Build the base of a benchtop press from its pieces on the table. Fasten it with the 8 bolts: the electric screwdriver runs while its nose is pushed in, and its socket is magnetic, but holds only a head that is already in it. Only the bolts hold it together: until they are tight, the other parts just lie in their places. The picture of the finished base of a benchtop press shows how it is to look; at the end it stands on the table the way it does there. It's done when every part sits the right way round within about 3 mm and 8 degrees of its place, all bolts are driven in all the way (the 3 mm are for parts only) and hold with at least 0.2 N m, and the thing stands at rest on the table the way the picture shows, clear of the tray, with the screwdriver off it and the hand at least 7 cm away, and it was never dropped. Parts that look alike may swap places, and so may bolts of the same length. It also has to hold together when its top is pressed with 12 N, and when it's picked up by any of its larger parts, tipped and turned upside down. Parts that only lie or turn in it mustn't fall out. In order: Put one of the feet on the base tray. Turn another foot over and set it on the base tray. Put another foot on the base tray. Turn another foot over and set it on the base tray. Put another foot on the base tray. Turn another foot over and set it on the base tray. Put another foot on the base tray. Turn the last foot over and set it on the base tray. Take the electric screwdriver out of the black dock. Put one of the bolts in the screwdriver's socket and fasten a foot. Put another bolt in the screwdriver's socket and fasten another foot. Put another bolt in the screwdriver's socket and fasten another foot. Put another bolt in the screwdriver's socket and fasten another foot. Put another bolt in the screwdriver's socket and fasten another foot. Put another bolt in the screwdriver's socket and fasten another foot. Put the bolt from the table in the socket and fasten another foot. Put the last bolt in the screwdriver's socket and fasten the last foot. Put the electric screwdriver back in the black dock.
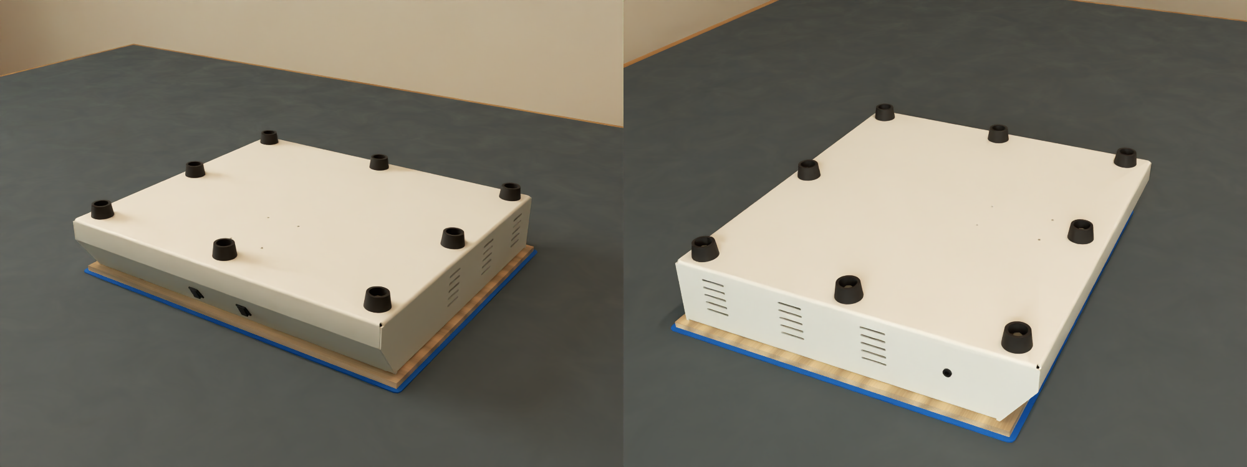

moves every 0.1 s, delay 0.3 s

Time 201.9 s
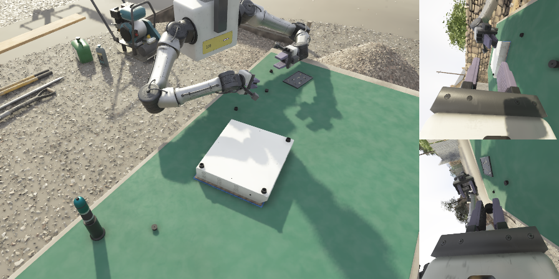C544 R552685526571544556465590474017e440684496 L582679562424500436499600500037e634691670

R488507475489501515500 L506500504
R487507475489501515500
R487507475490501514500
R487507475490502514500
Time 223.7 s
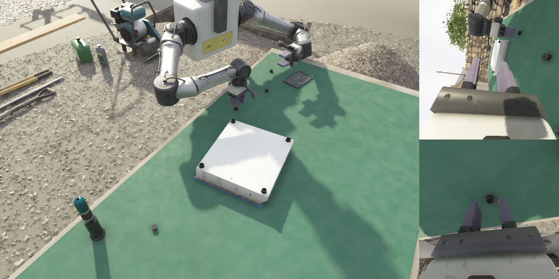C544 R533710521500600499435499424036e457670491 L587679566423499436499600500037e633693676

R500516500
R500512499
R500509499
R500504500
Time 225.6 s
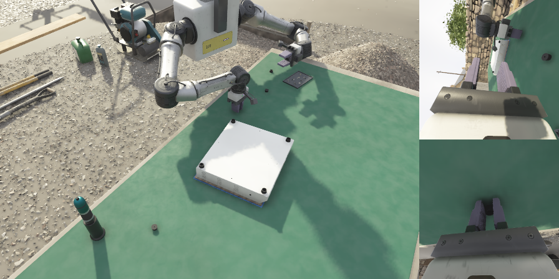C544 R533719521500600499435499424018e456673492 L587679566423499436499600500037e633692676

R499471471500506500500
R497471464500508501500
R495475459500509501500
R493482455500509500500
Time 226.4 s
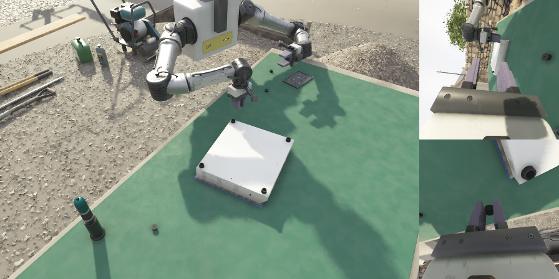C544 R532698498499600500424500435018e451663491 L587679566424499436499600500037e633692676

R481500454499509500500
R479501455500509500500
R478502456500509500500
R477501459499508500500
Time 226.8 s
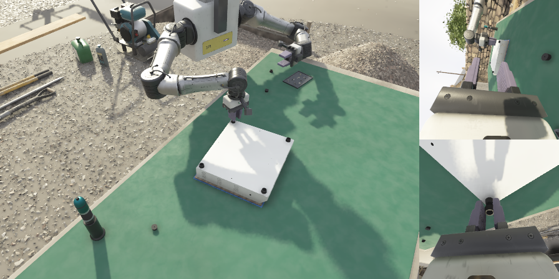C544 R526697477499600500416499446018e446661491 L587680566424499436499600500037e633693676

R479501465499507500500e495496501
R483502471499506500500
R488502479499504500500
R492502487500503500500
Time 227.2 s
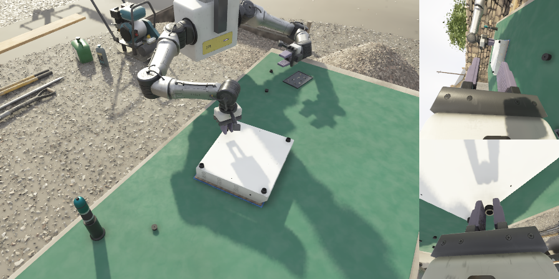C544 R517697458499600500410500457018e443661492 L587679566424499436499600500037e633693676

hold
hold
hold
R500500500
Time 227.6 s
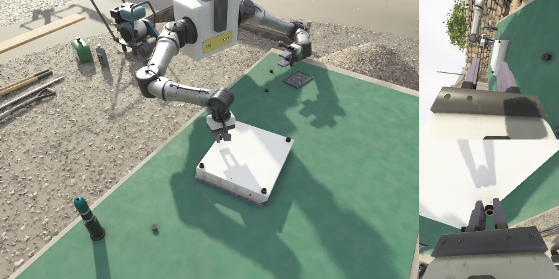C544 R511698448500600500407500464018e442660492 L587680566423499436499600500037e632692676

hold
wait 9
R500503501
R499509503
R498513504
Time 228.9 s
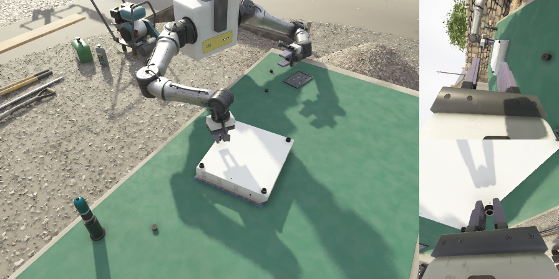C544 R511698448500600500407500464018e442660492 L587679566423499436499600500037e632692676

R498513503
R499510502
R500507501
R500505500
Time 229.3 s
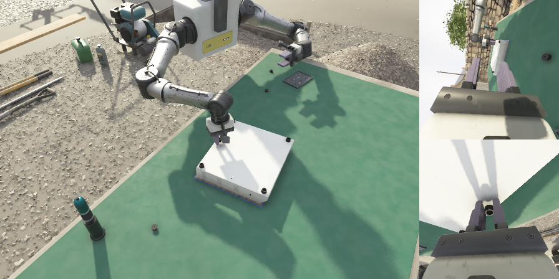C544 R510702449500600500407500464018e441662492 L587679566423499436499600500037e632692676

hold
hold
hold
hold
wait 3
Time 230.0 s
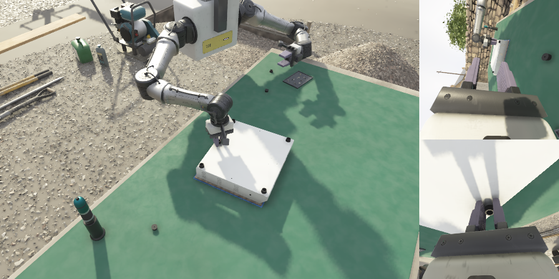C544 R510704449500600500407500464018e440663492 L587679566423499436499600500037e632692676

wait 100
R500502500500500500514
R500502500500500500512
hold
hold
hold
hold
hold
R500496500 L499501499502501498500
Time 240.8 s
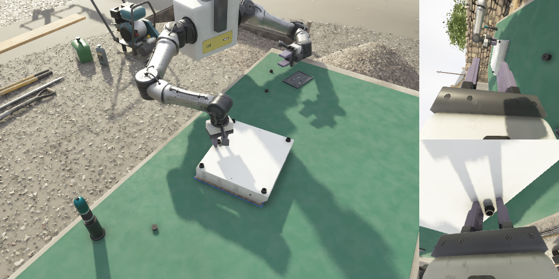C544 R510705449500600500407500464030e440663492 L587679566423499436499600500037e633692676

R500490500 L498501498504501496500
R500483500 L497502497506500493500
R500480502 L495503497508501490500
R501480511 L494503497509501487500
R502482521 L494504496510501486500
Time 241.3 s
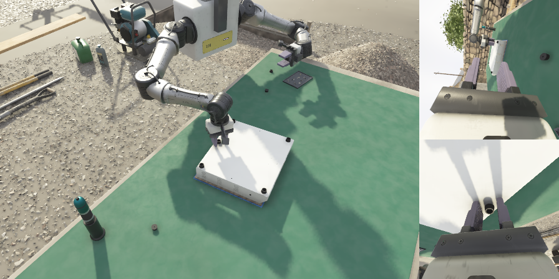C544 R510703449500600500407500464030e440662492 L586680566423503436502600503037e633690675

R502486530 L494504496511501486500
R502489534e488494503 L494503496512501485500
R503490536500501500500 L494503496511501485500e507479480
R503491537e491496502 L494504496511501485500
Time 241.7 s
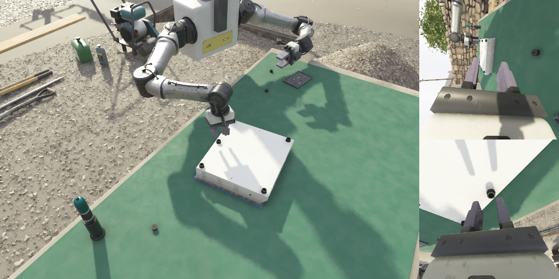C544 R510694454500600500407500464030e439660492 L584681564425525439520597516037e637681671

R503491537 L495504497511501485500
R504488536 L495501496511501485500
R504492534 L495504496511501485500
R503492531501501500500 L495504497511501485500
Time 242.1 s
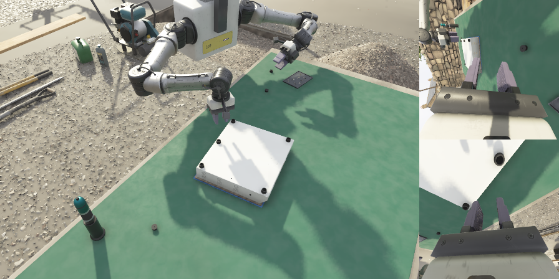C544 R511690470499600499406499465030e434659493 L581683562432551447540586532037e640672662

R502494527 L495507497511501485500
R502496523 L495509497511501485500
R501496517 L495512497511501485500
R501497511 L496515497510501485500
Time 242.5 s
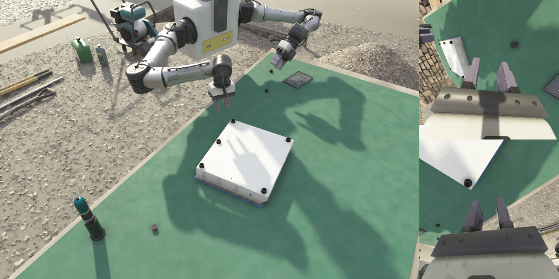C544 R512685485499600499406499466030e433657494 L579685561446573459558568544037e641663651

R501498506 L496519497510501485500
L496521497511501485500
L496524496511501485500
L496527496510502486500
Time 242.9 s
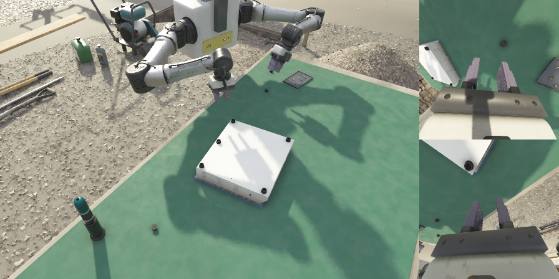C544 R513684493499600499406499466030e433656493 L577690559464589473572545553037e639658639

L496527497509501487500
L497524498508501488500e489498475
L498518499506501491500
R500500500 L499512500504500494500
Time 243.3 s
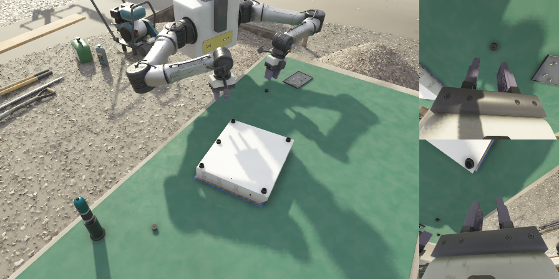C544 R513683493499600500406499466030e433656493 L576701558484598489580519557037e635656625

L499507500502500497500
hold
hold
hold
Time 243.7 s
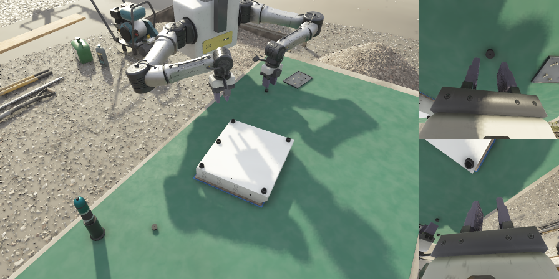C544 R513684493499600500406499466030e433656493 L575709557498600499582502557037e631656617

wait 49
L500505501
L500510501
L499514501
L499516500
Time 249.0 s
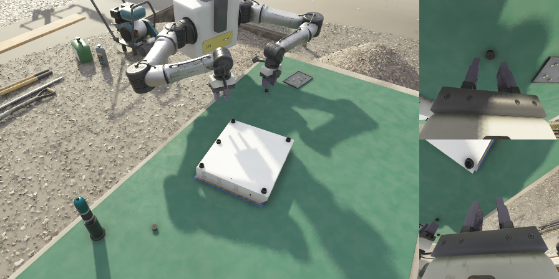C544 R513684493499600500406499466030e433656493 L574710557499600499582501557037e631656616

L500514500
L500510500
L500505500
L500502500
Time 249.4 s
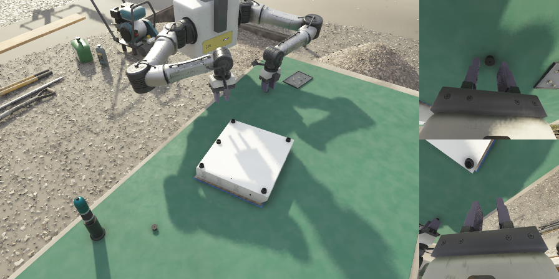C544 R513684493499600500406499466030e433656493 L574715557499600499582501557037e631660616

L500500500500500500464
hold
hold
hold
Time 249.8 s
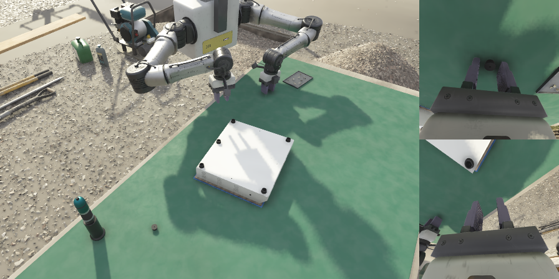C544 R513684493499600500406499466030e433656493 L574718557499600499582501557037e631661616

hold
hold
R500500501500500500505
R503499503500500498500 L500493500
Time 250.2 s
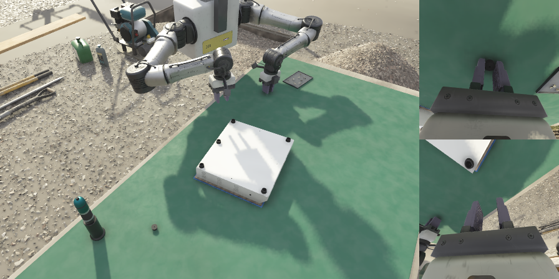C544 R513684493499600500406499466030e433656493 L574718557499600499582501557019e631661616

R507499506501499496504 L500484500
R512498511503498493500 L501480500497500504500
R516497514504498491500 L502481501495500508500
R519497518505498489500e502500499 L503482502493499511500
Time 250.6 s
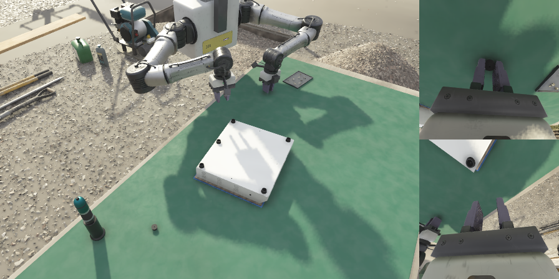C544 R514683494501600500406501466031e433656493 L574716557499600499582502557019e631661616

R521496520506497488500 L502484502491499513500e512501527
R522495521506497487500 L502484502490499514500
R523495521507497486500 L503483501490499515500
R523496521507497486500 L503484502490499515500
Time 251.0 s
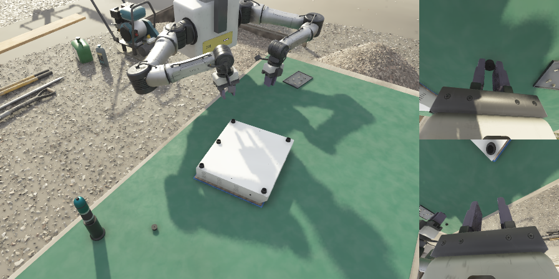C544 R521682501515599507409517463034e434657493 L575708558486599490580517557019e634659622

R522495521507497487505 L502483502490499515500
R522494521507497487500 L502483502490499515500
R522494521508497487500 L503483501489499514500
R522494520507497487500 L503483502490499514500
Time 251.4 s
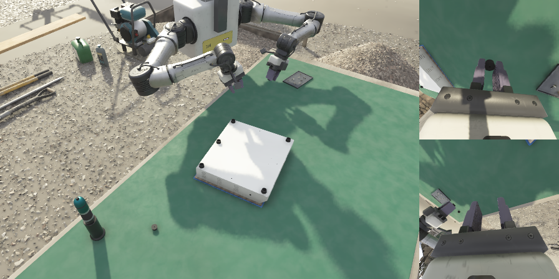C544 R531680510534592518416539462034e436659493 L576700558465590475573543553019e638661635

R522495520507497487500 L503483502490499515500
R522494521507497487497 L503482502490499515500
R522495521508497487500 L503482502490499514500
R522495521508497486500 L503482502489499514500
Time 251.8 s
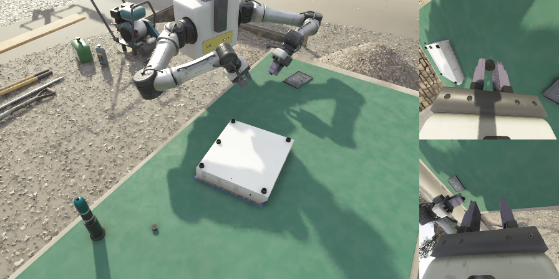C544 R541677520550581530427558464039e439663492 L577692559448576461561565546019e640666647

R522494521507497486507 L504482502489499514500
R521493521507497487500 L504482502489499515500
R521494521507498487500 L504482502489499515500
R521494522507498487500 L504481502489499514500e498511516
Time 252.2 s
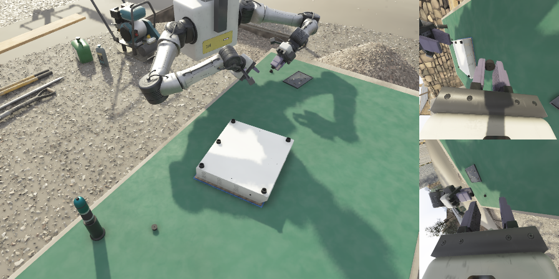C544 R550675529563566541442575469037e444669492 L578684560434556449544583534019e640671657

R521494522507497487500 L504481503490499514500
R521493521508497487500e518516502 L505481503490499514500
R521493521508497487500 L505482503489499514500
R520494521507497487500 L504484502490499512500
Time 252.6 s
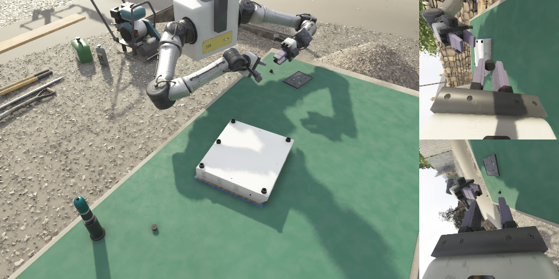C544 R559672539572548550459588476036e451676493 L580676561426531441524595520019e639676664

R520493520508497487500 L503487502492499510500
R520493520508498488500 L503490501494499508500
R519494519507498488500 L502493501496499505500
R516494517507497490500 L501496501498500503500
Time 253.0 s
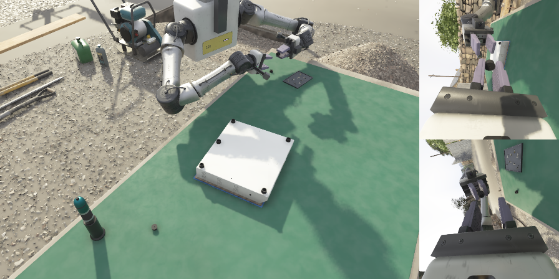C544 R568669549577527558478596485036e459684494 L582668562423508437506600505019e637684669

R514495513506498492500
R510497509504499494500
R506498506503499496500
R503499503
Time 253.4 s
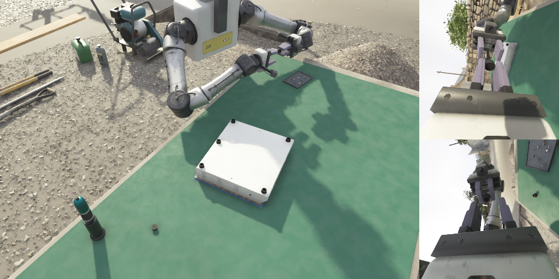C544 R576666557577507563494600496036e469693498 L583666563423499436499600500019e636688670

R501500501
hold
hold
hold
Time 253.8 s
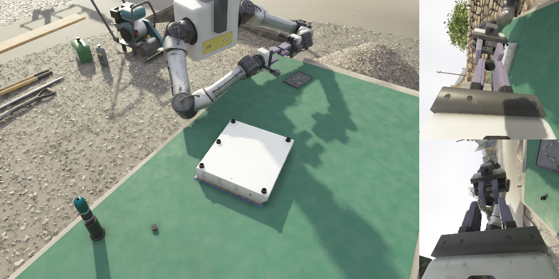C544 R578665559577501564499600500036e473697501 L583666563423499436499600500019e636688670

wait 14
R503500503
R507500506500500499500
R509499507
R508499507
R507500506
R505500504
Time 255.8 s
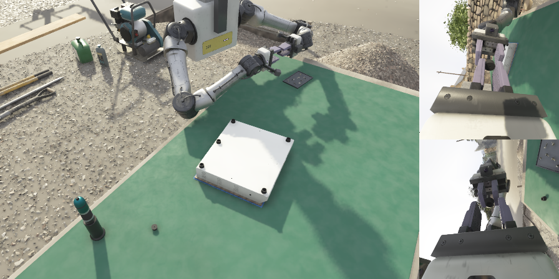C544 R580665560577501564499600499036e475697501 L583666563423499436499600500019e636688670

R503500502
hold
hold
R500500500500500500464
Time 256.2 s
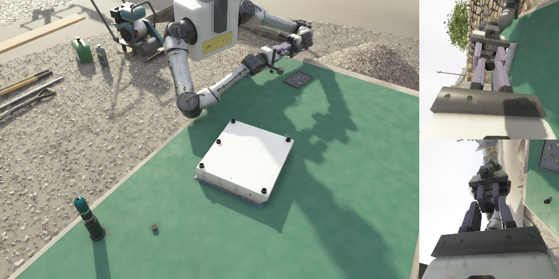C544 R583665563577501564500600499036e478697502 L583666563423499436499600500019e636688670

hold
hold
hold
hold
hold
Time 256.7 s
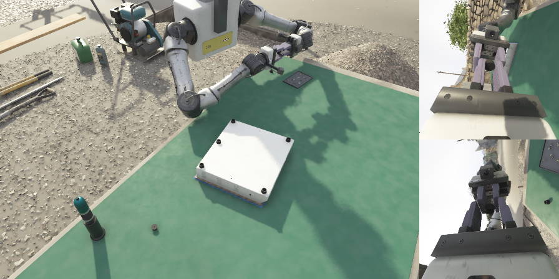C544 R583665563577501564500600499032e479697502 L583666563423499436499600500019e636688670

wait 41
L500500500500500499515
L500500500500500499514
hold
L500501500500500500500
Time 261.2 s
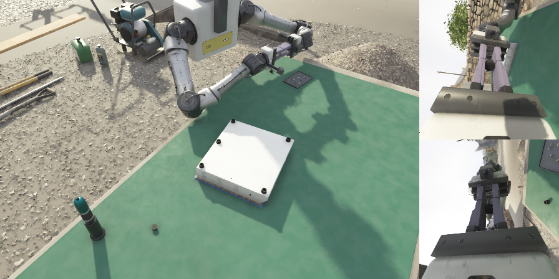C544 R583665563577501564500600499017e479697502 L583665563423499436499600500019e636688670

hold
hold
R498500499 L501499500
R492500494500500501500 L504499503
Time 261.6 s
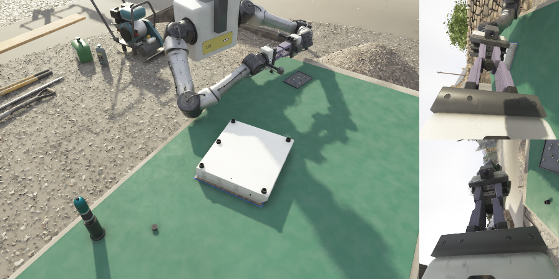C544 R583665563577500564500600499017e479697502 L583666563423499436499600500034e636688670

R487502487499500502500 L508500506
R485505478496500504500 L510501509
R486508472494500507500e478487491 L513500511500500500505
R489510468492500511500 L517500513
